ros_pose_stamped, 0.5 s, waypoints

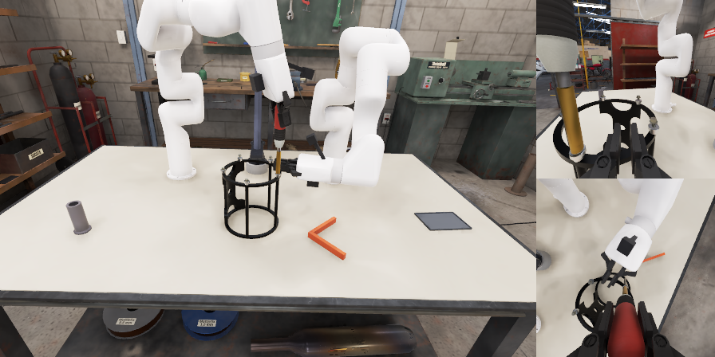R 429 77 371, -9 24 -97, 92 38 1, 31. L 379 90 204, -18 -98 1, -98 18 -1, 12. Camera 1145 40 559, -89 1 -46, 0 100 3
right_pose: {position: {x: 0.4293, y: 0.0771, z: 0.3709}, orientation: {x: -0.551, y: -0.824, z: -0.075, w: 0.106}}
right_gripper: {position: 0.0305}
left_pose: {position: {x: 0.3788, y: 0.0900, z: 0.2041}, orientation: {x: 0.450, y: -0.543, z: 0.456, w: 0.543}}
left_gripper: {position: 0.0122}

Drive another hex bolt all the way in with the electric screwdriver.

right_pose: {position: {x: 0.4243, y: 0.0771, z: 0.4059}, orientation: {x: -0.551, y: -0.824, z: -0.075, w: 0.107}}
right_gripper: {position: 0.0000}
left_pose: {position: {x: 0.3786, y: 0.0902, z: 0.1982}, orientation: {x: 0.454, y: -0.544, z: 0.454, w: 0.540}}
